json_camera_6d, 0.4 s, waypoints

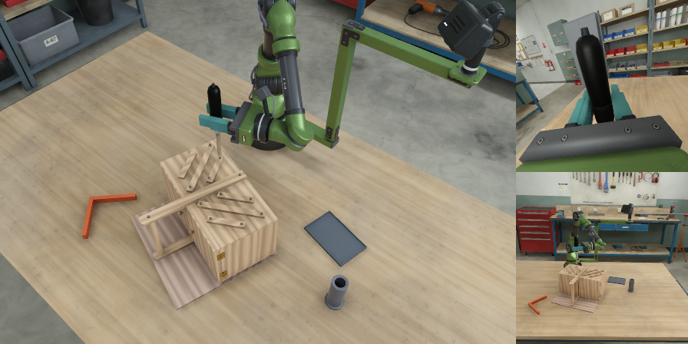R -118 -135 991, -95 -24 21, 32 -71 62, 34. Camera 1745, 0 -65 -76
{"arm": {"position": [-0.118, -0.135, 0.991], "rotation": [-0.002, -0.657, -0.754, 0.322, -0.714, 0.621], "gripper": 0.034}}

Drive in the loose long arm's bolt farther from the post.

{"arm": {"position": [-0.119, -0.139, 0.991], "rotation": [-0.001, -0.657, -0.754, 0.332, -0.712, 0.619], "gripper": 0.000}}
